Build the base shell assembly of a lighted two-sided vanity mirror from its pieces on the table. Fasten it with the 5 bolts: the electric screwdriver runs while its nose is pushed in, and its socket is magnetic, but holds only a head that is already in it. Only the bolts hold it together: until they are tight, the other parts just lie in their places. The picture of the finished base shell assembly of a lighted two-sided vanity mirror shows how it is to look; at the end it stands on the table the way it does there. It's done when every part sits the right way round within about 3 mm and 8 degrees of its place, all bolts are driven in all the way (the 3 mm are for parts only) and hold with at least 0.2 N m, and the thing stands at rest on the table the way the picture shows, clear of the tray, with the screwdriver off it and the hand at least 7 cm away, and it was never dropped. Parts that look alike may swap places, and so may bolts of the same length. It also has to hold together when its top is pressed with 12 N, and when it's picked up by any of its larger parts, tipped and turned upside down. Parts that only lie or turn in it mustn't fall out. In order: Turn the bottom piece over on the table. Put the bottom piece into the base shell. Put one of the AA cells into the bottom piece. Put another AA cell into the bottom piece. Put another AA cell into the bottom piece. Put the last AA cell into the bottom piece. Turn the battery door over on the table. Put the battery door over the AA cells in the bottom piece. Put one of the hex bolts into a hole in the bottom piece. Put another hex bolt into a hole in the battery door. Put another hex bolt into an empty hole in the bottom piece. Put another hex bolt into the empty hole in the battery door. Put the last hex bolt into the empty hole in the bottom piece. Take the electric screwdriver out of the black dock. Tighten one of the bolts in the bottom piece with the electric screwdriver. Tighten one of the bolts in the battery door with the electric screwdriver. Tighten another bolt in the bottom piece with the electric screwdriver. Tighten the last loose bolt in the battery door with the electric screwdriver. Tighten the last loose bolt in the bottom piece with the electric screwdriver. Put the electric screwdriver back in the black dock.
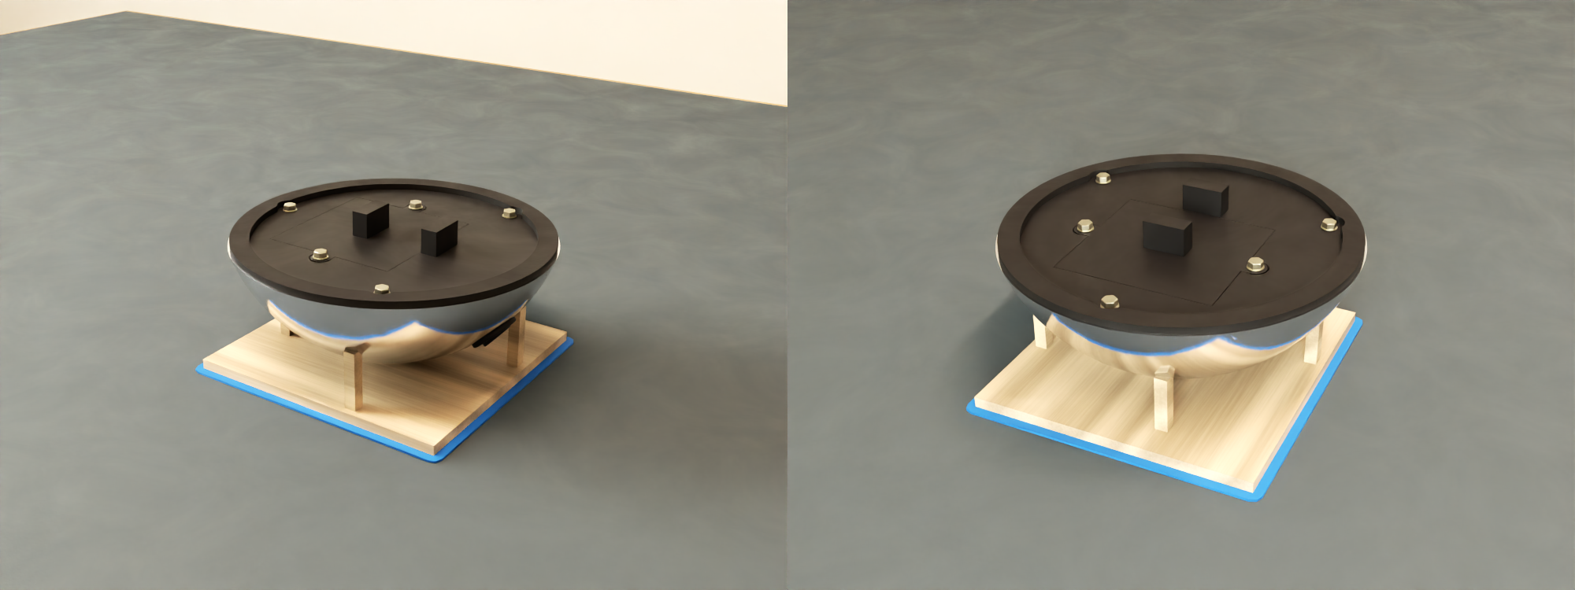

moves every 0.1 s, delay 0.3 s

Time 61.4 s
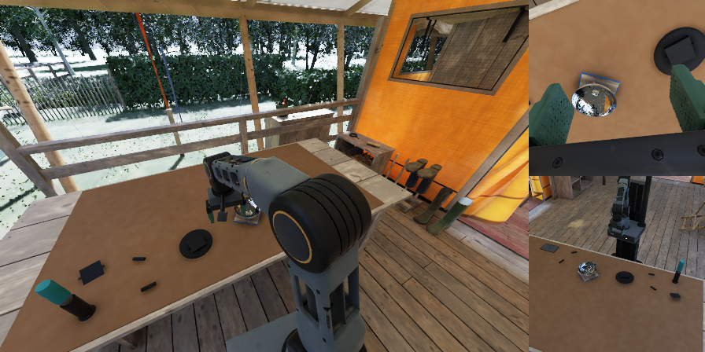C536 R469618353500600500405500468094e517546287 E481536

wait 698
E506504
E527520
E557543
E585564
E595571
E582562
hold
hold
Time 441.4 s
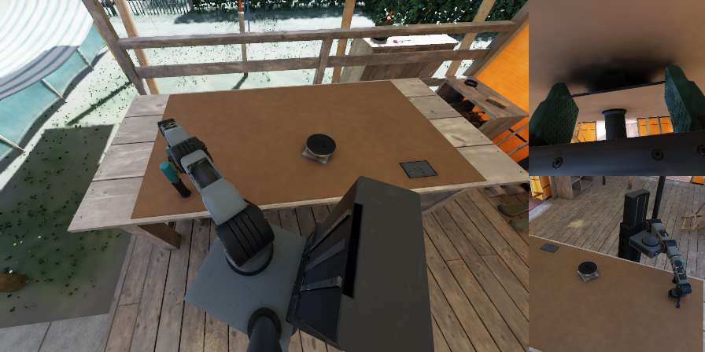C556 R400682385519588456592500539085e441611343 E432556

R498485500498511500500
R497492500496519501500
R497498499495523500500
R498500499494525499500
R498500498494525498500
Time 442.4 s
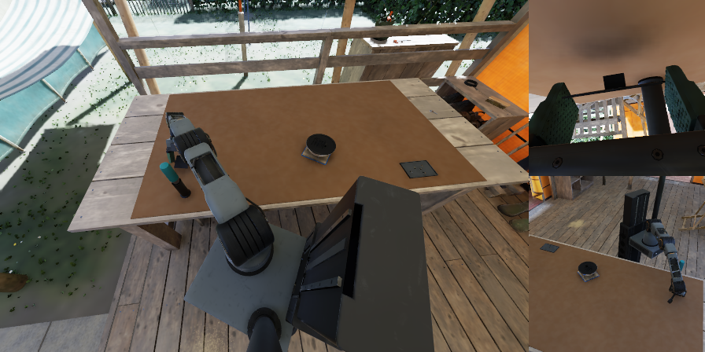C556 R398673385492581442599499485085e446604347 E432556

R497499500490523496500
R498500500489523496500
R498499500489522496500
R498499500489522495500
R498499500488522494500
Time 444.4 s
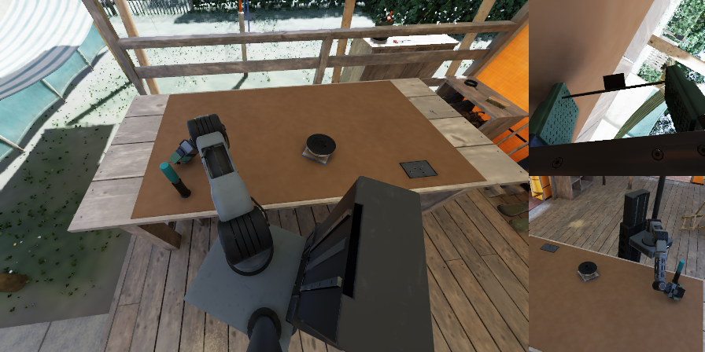C556 R394672385424545453488420441085e458593350 E432556

R499500501482518496500
R499500501482517496500
R499500502482517496500
R499500502482517496500
R499500501482517497500
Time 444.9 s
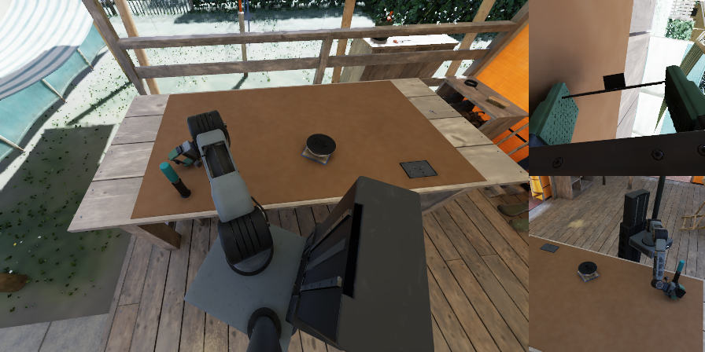C556 R393672386414539466467408477085e459590350 E432556

R498499501482517497500
R499500502481517497500
R499500502481517498500
R500501502481517498500
R499500501481517498500
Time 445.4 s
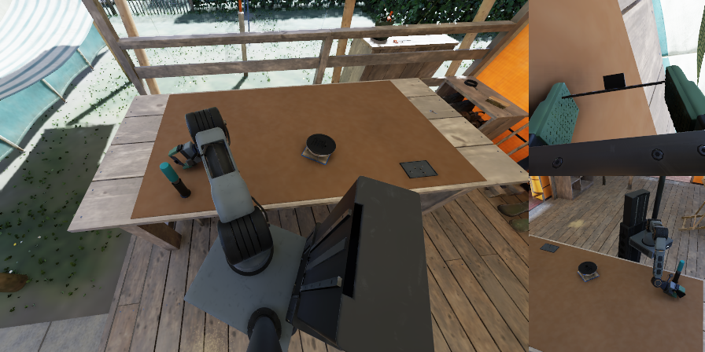C556 R393671387409536481460410519085e459586348 E432556

R499500502481517498500
R500500502481517499500
R500501502481517499500
R500502501481516499500
R500501501481517500500
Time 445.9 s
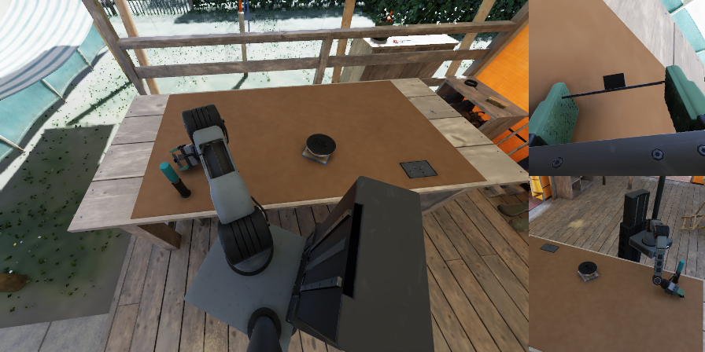C556 R392672388407536497470426560085e458583347 E432556

R500500502481517500500
R500501501481517500500
R500502501481517500500
R500501501482517501500
R501500502482517501500
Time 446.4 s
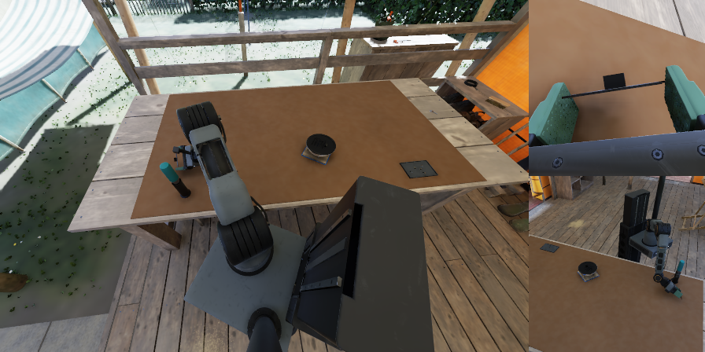C556 R392672389408538512492452587085e457579344 E432556

R501501502482517502500
R500501501482517502500
R500501501484515501500
R500501501487513501500
R500504501492508501500
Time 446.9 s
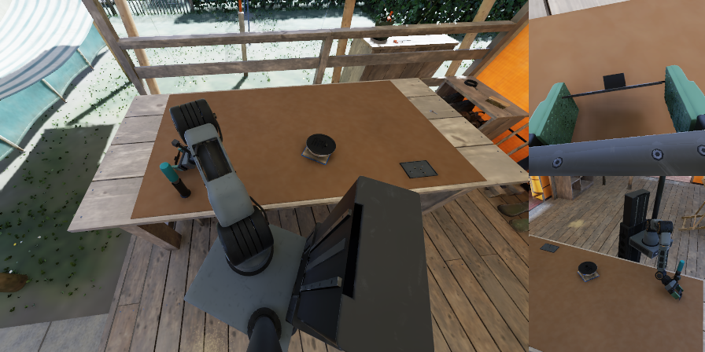C556 R393673390414543526521484596085e455576341 E432556

R499507500
R500506500499501500500
R500503500
hold
hold
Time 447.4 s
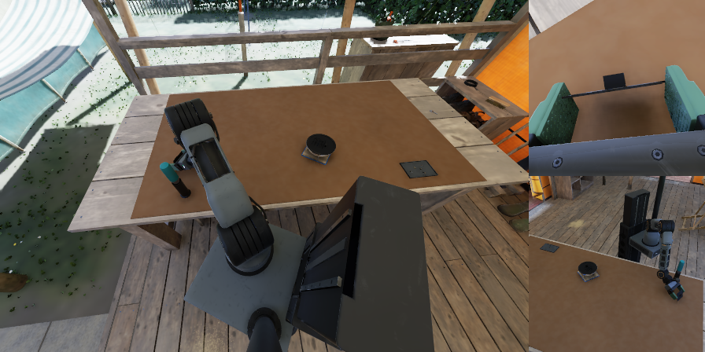C556 R392675390418547532536500593085e453576340 E432556

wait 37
R500501500
R501504499
R502506499499500498500
R506506498498500495500
R508503497496500491500
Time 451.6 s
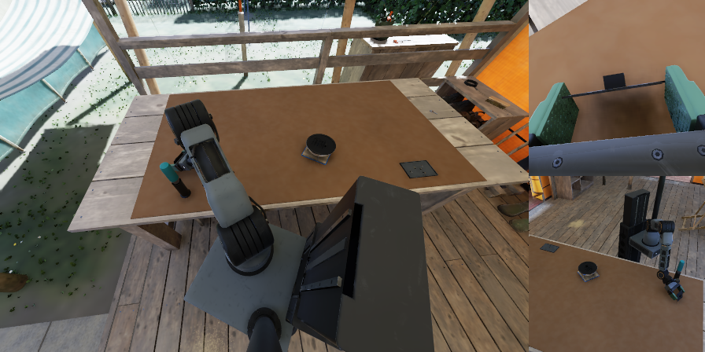C556 R393676390418547532537500593085e453577341 E432556

R509502496495500487500
R508503496494500484500
R508503496493500482500
R509504496492500482500
R508504497492500482500
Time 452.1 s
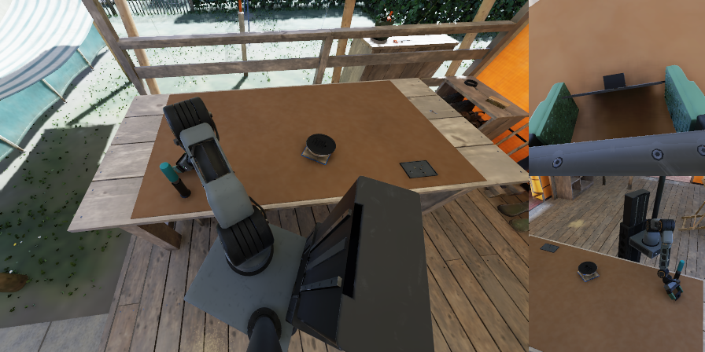C556 R396678388427563528536500593085e454573339 E432556

R506504497493500482500
R504504498494500484500
R504504498495500486500
R504504499494500486500
R503504499494500485500
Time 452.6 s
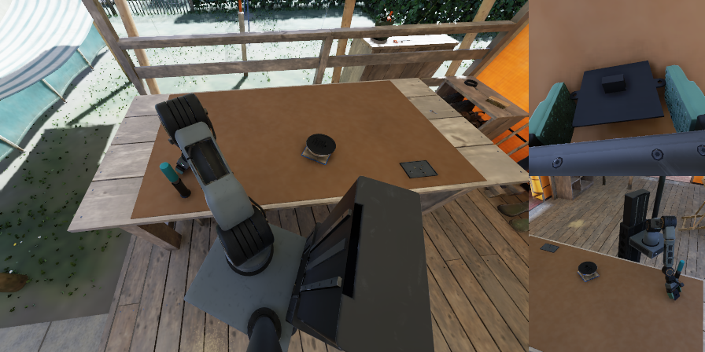C556 R400680387451585518536501593085e453570335 E432556

R504505498494500484500
R504505498493500483500
R504505499493500482500
R504505500493500482500
R503505499494500483500
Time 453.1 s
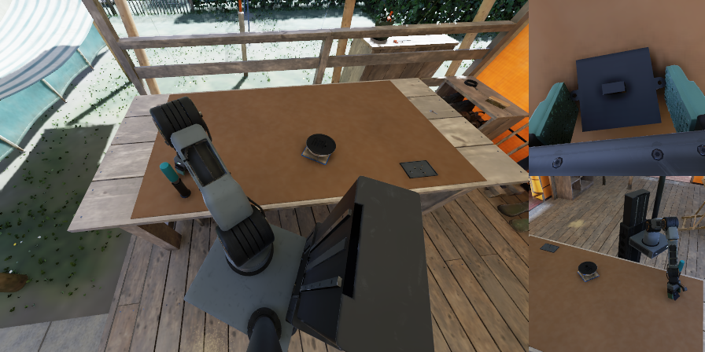C556 R402682386475597508536501593085e449572335 E432556

R502504499496501488500
R501503500498501494509
R500501500499500498500
hold
hold
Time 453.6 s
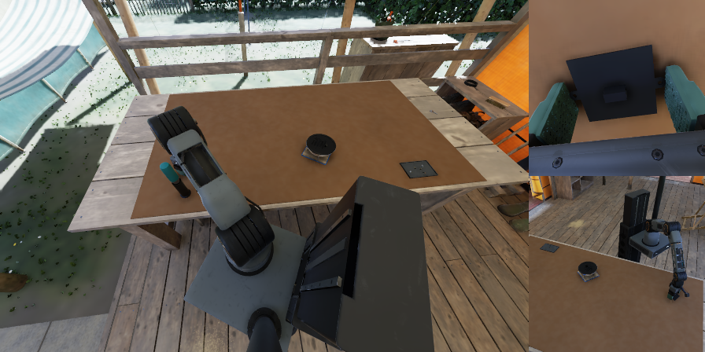C556 R403684386500600500537500593085e444579336 E432556

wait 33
R500499500
R500497500500499500500
R499496501
R497498501
R497501501
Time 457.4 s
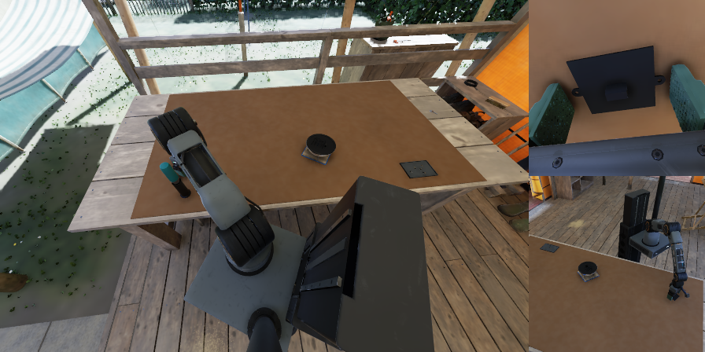C556 R403684385500600499537501593094e444579336 E432556

R498503501
hold
hold
R500500500500500500460
R500500500500500500460
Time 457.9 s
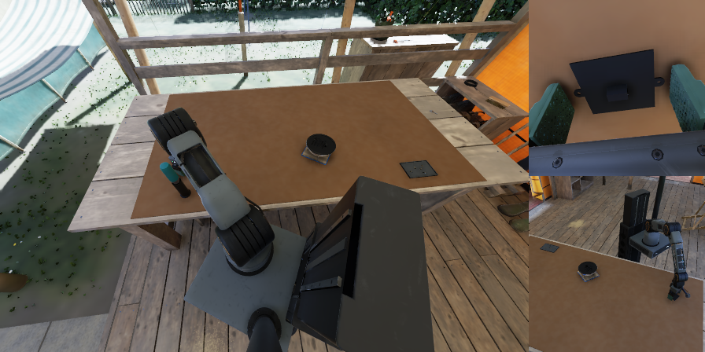C556 R402684386500600499536501593094e444580336 E432556

R500500500500500500460
R500500500500500500460
R500500500500500500460
R500500500500500500460
R500500500500500500460
R500500500500500500460
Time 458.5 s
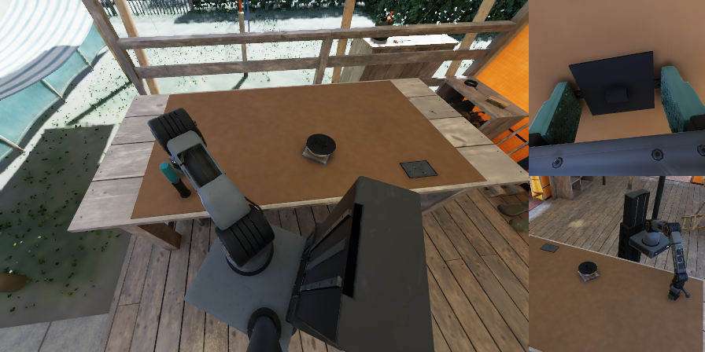C556 R402684386500600499536501593069e444580336 E432556

R500500500500500500460
R500500500500500500462
hold
hold
hold
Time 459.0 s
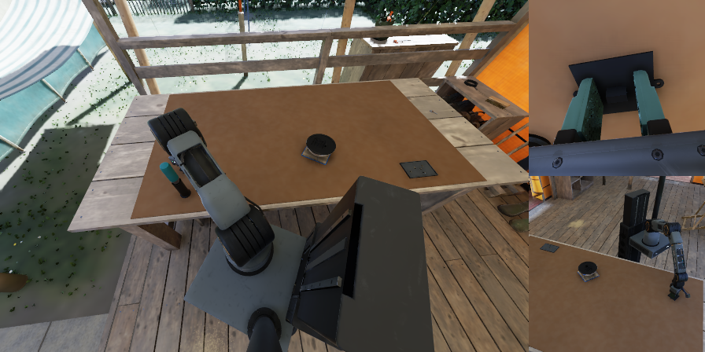C556 R402684386500600499536501593024e444580336 E432556

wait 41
R501497500
R501490500
R505482500
R515475502
R528471504
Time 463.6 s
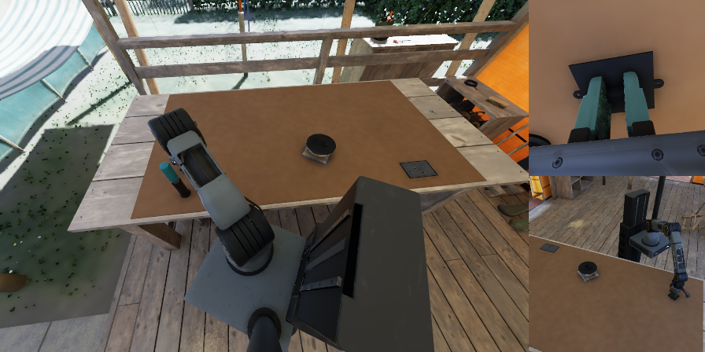C556 R402683386500600499536501593017e444579335 E432556

R539472506500501500500
R545475507
R547477507499501499500
R547478508499501499500
R548480508500501499500
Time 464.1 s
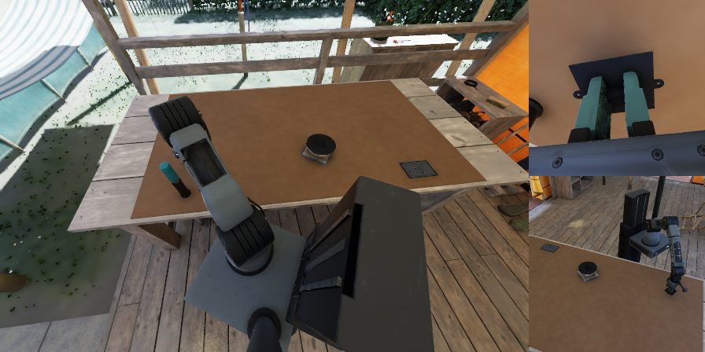C556 R415670388499600500537500593017e454566333 E432556

R549482508500502500500
R551485508
R551488509
R551492509500501499500
R552494509
